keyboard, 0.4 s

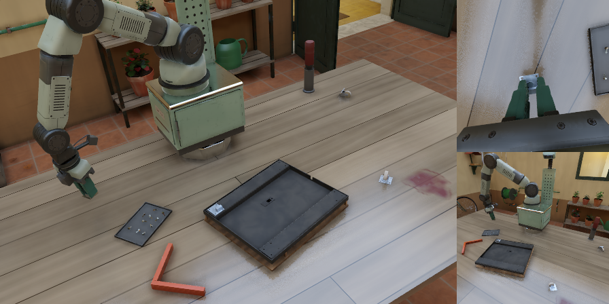R -477 796 963, 11 98 18, 87 -1 -49, 17. Camera 869, -5 58 81, 100 9 0

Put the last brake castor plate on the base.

> d73 r6 s48 k1 q9 j1 x17
